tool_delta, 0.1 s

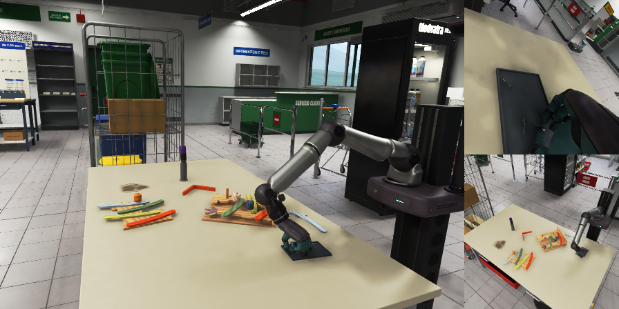R 240 574 1006, 3 100 -2, 91 -3 -42, 4, tips 18 33 106, 18 61 108, 6 43 74, -10 40 66, -21 39 59. Base. Camera 573, 1 22 98, 100 -3 0

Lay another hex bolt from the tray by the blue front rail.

R500500503499500500496t500506498i501494498m500500498r500500498l501500497 B500500500
